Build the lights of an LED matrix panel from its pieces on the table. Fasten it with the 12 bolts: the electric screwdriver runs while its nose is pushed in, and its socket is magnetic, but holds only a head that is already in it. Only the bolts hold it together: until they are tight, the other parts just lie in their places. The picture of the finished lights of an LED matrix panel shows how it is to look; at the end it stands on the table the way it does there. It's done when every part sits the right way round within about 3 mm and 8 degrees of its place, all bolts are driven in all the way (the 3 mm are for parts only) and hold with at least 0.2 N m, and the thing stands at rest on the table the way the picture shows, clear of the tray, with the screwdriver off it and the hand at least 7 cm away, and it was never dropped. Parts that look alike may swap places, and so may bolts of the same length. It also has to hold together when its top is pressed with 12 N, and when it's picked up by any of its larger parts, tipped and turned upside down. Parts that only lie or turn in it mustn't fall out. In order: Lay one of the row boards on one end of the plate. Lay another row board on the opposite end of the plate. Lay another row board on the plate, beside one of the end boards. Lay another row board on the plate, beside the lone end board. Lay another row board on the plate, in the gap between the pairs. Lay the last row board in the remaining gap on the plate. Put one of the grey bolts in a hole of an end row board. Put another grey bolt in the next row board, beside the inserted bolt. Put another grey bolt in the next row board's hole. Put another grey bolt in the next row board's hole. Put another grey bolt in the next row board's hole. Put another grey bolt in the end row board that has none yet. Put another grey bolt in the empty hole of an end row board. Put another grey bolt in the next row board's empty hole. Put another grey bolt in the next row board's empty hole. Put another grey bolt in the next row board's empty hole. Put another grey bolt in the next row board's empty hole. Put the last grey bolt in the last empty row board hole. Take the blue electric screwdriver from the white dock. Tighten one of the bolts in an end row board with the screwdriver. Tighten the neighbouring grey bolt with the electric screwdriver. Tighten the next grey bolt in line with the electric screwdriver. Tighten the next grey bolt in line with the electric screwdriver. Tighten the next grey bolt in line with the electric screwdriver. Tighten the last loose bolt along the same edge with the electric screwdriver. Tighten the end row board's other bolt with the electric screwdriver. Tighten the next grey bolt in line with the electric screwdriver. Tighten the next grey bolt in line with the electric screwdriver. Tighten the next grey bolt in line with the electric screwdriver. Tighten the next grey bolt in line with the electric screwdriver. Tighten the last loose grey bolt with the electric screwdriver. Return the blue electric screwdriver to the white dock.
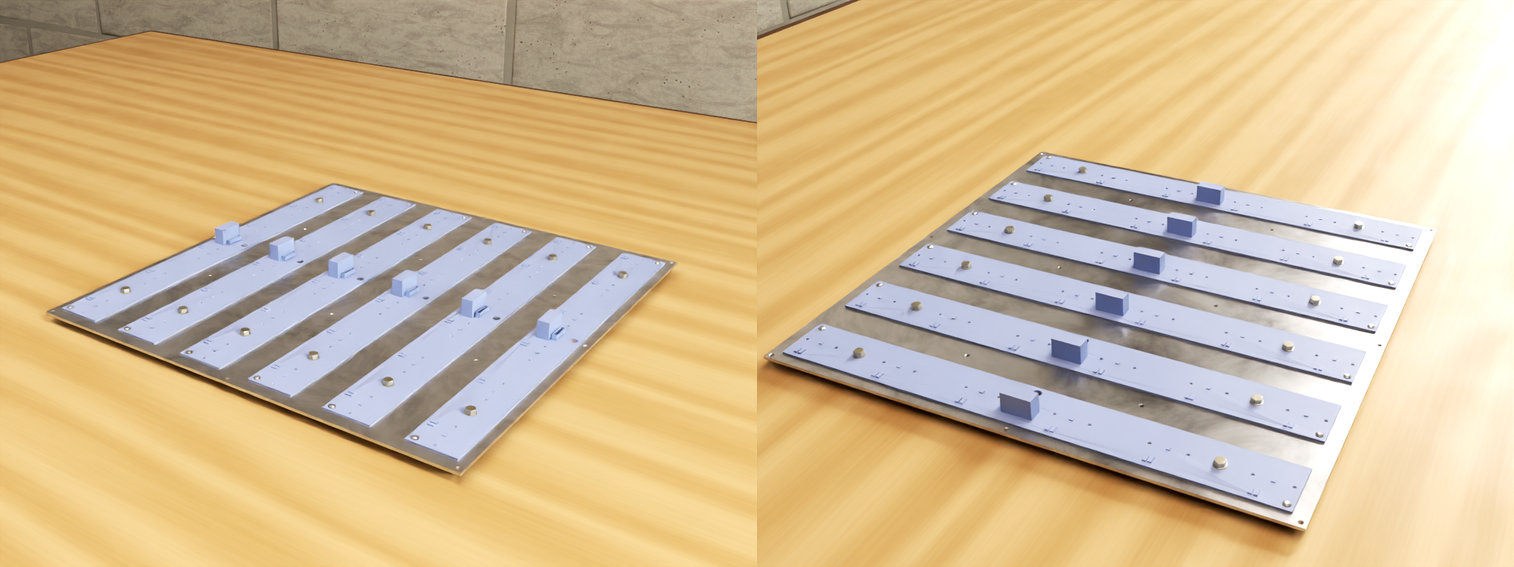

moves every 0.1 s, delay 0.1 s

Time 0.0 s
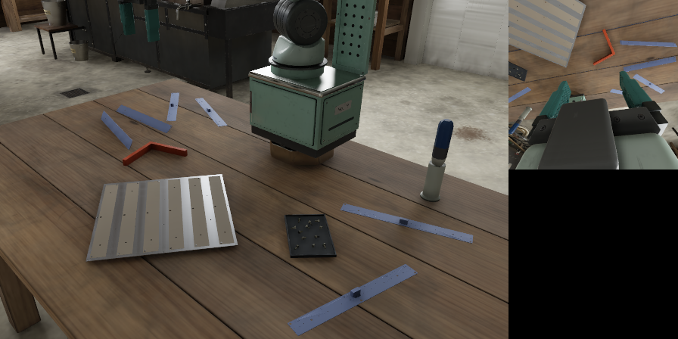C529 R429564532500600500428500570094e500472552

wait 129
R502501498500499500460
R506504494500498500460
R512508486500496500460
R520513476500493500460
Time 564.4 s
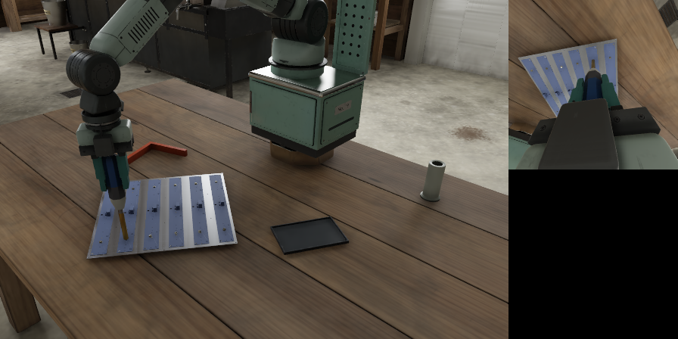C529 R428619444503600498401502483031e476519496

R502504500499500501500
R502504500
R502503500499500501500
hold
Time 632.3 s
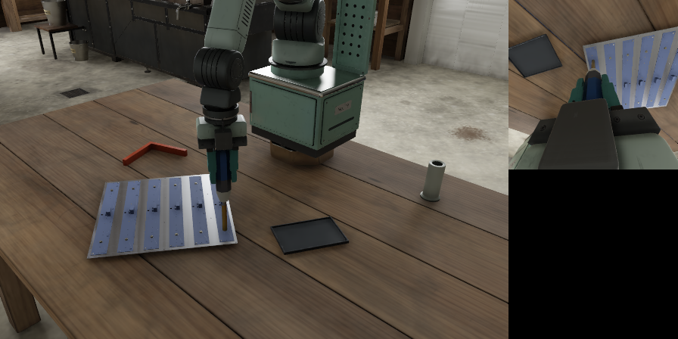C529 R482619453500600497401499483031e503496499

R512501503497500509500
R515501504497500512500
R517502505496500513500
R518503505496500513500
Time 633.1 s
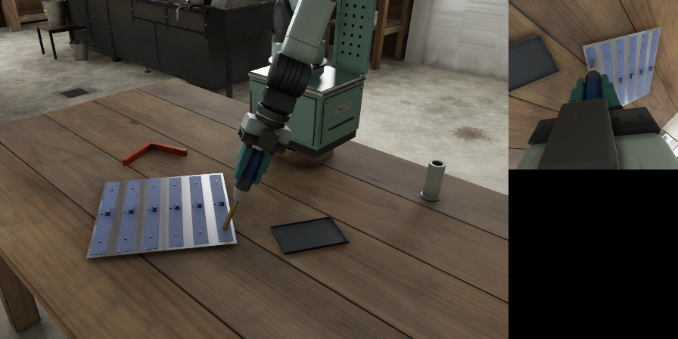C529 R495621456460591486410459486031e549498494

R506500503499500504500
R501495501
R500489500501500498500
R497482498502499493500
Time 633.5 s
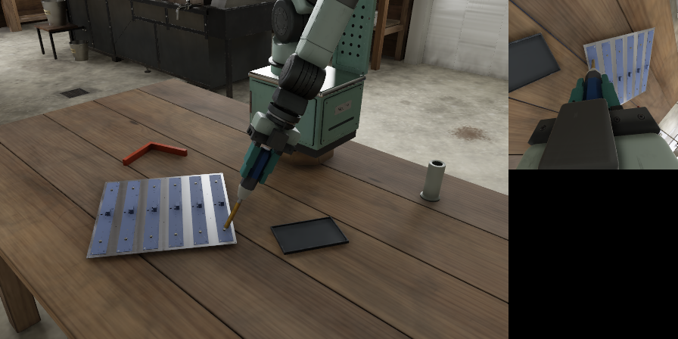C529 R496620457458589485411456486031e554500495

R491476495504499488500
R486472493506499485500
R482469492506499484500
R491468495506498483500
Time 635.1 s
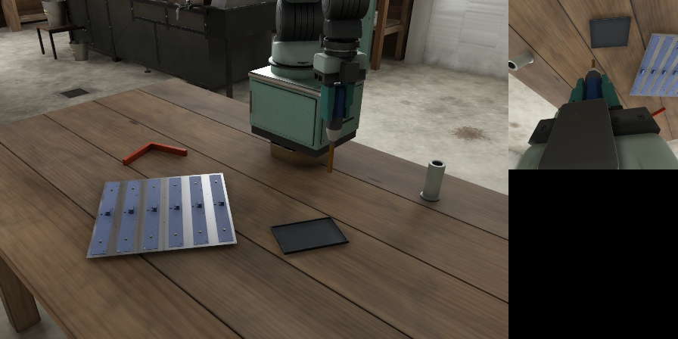C529 R546591471501600499408500460031e534473527

R551493515500495500500
R552493515500495499500
R551494515500495499500
R550494515500494500500e507502498
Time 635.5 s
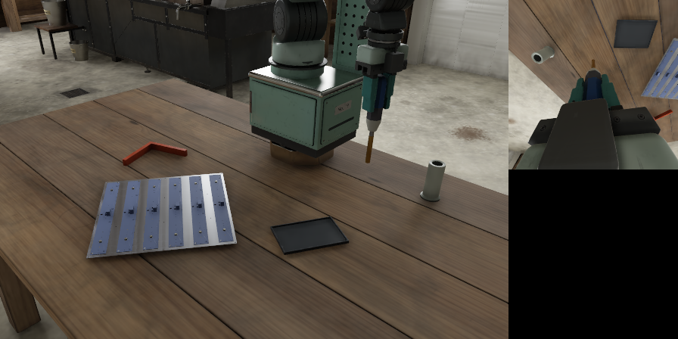C529 R565589477501600498411500454031e539473530

R552494515500494500500e504503492
R551494513500495499500e505505489
R551493513500495499500e507506488
R545494513500496499500e509507488
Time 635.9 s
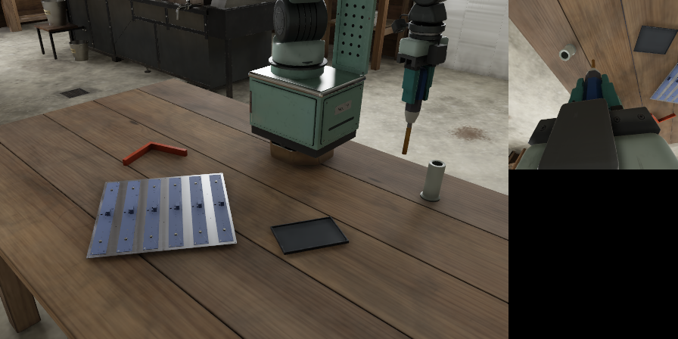C529 R591586484501600498416500446031e543475526

R539496513500496499500e508507487
R531499511500497500500
R525500508500497500500e508507490
R518504505
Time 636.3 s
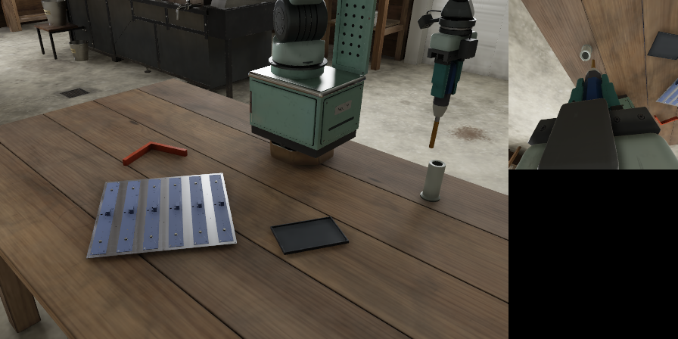C529 R604585489501600498418500442031e546477522

R512509503
R508512503500499499500
R503511501
R501508501500500500500
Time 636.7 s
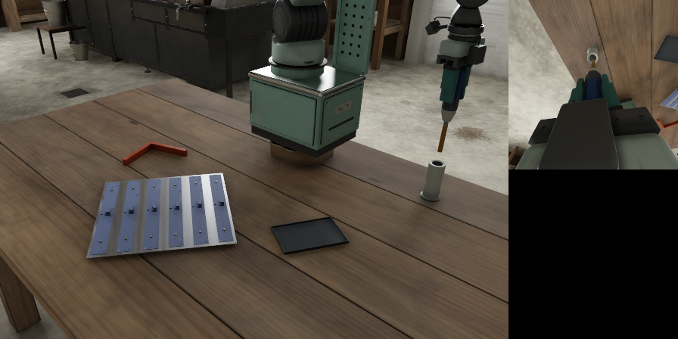C529 R609590490502600498419501441031e550480519

hold
hold
hold
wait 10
R500502500
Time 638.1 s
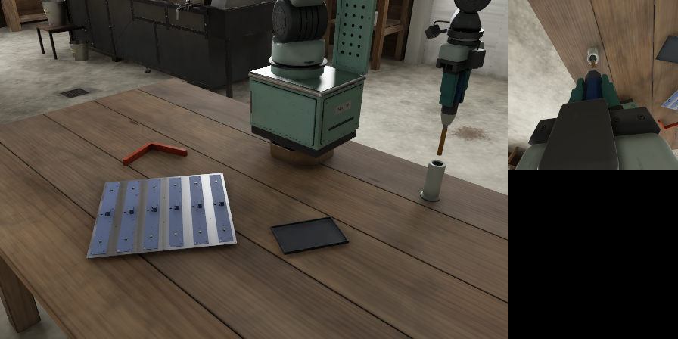C529 R609591490502600498419501441031e551481518

R500507501
R500513501
R501517501499500500500
R501521501
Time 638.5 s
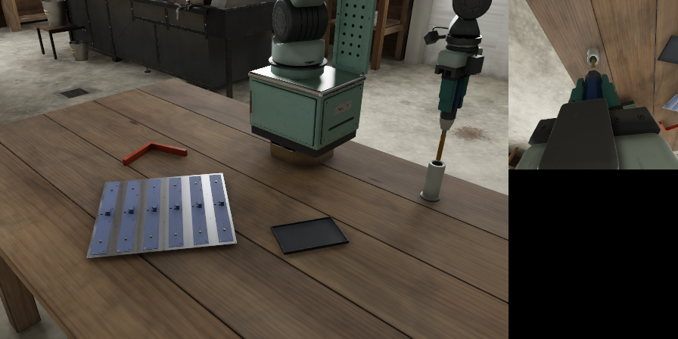C529 R609596490502600498419500441031e552482516

R501525500
R500527500
R500525500
R500520500
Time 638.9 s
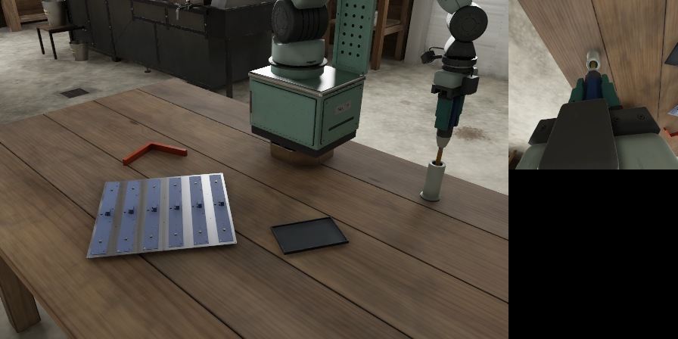C529 R609607490502600498419500441031e557486512

R499514500
R500510501
R500508500
R500507500
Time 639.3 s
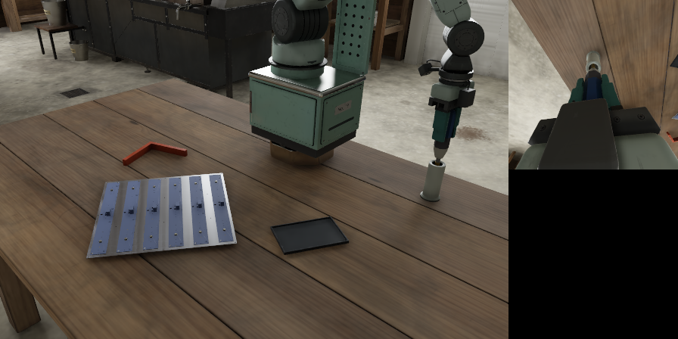C529 R609613490502600498419500441031e561490509

R500507500
R500507500
R500506500
R500506500
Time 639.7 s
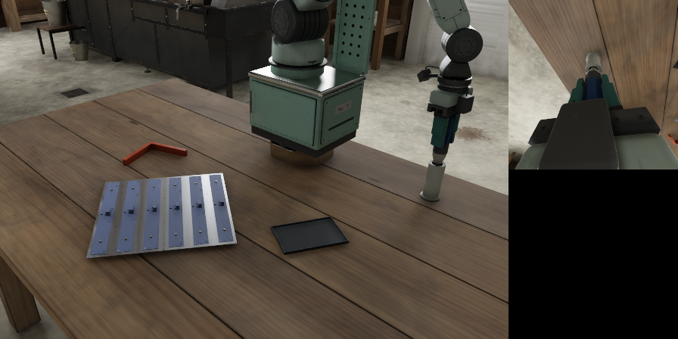C529 R609617490502600498419500441031e563492508

R499506500
R500505500
R500502500
hold
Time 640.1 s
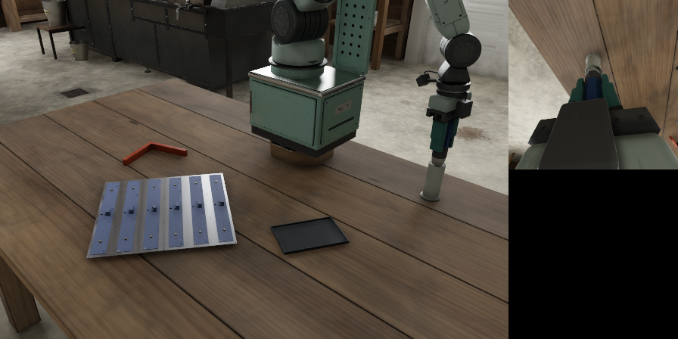C529 R609619490502600497419500441031e564493507

hold
hold
R500499501501500500519
R500500501
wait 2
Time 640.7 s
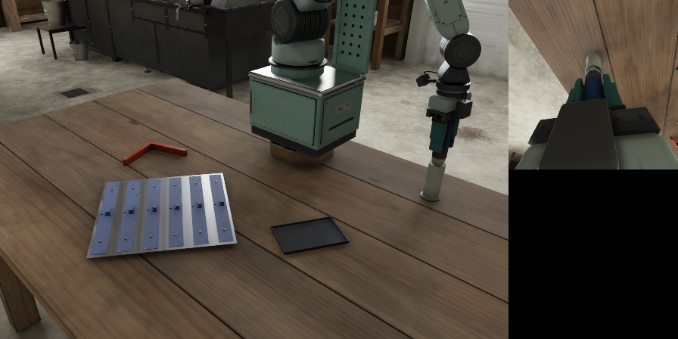C529 R609619490502600498419500441044e564493507

hold
hold
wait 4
R500500500500500500510
R500495499
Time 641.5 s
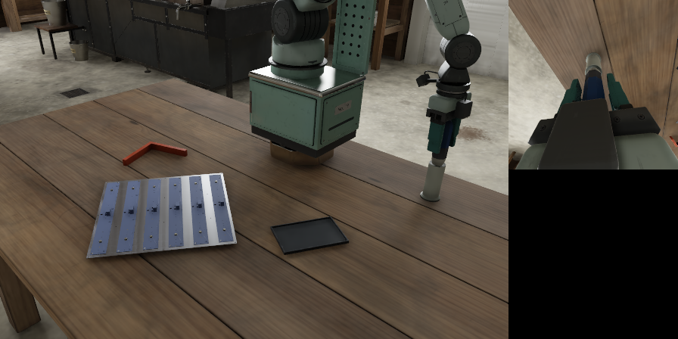C529 R609619490502600498419501441050e564493507

R499489499
R499477499
R500464500
R501456499
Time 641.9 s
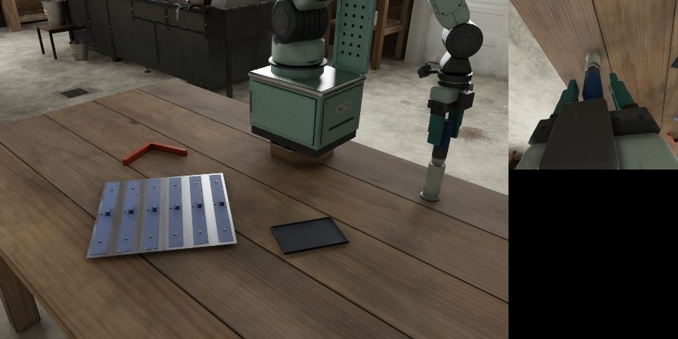C529 R609612490502600498419500441060e561490509

R501453500
R501456500
R500462500
R499473501e487492508
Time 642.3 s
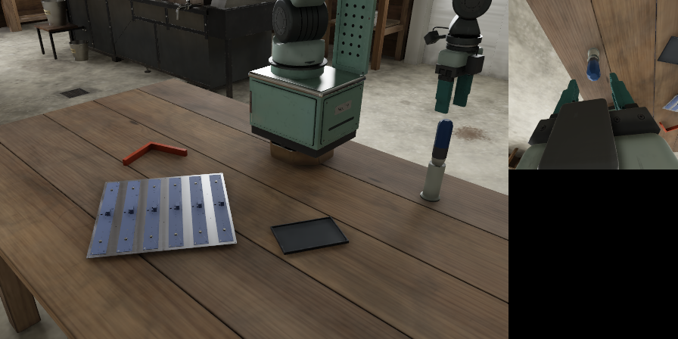C529 R609592490502600498419501441060e552482517

R499484501
R500492500
hold
hold
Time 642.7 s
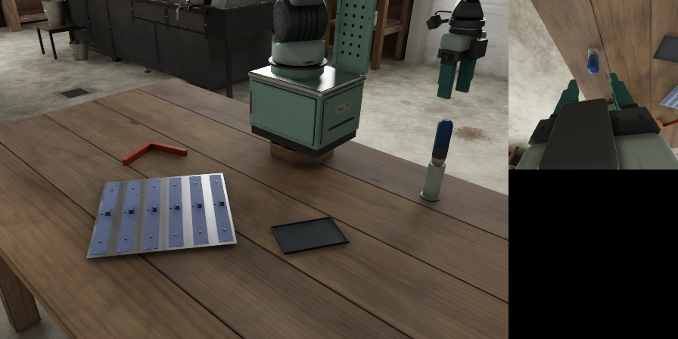C529 R609586490502600498419501441060e548479520

hold
hold
hold
hold
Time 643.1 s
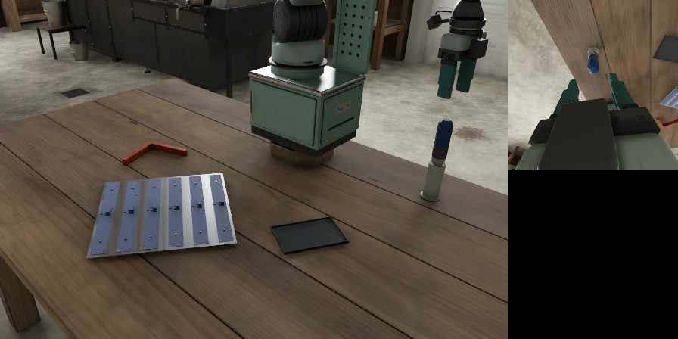C529 R609586490502600498419501441060e548479519

hold
hold
hold
hold
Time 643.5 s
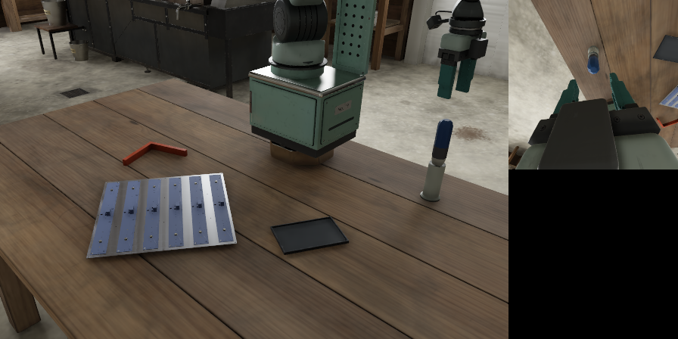C529 R609586490502600498419501441060e548479519

done
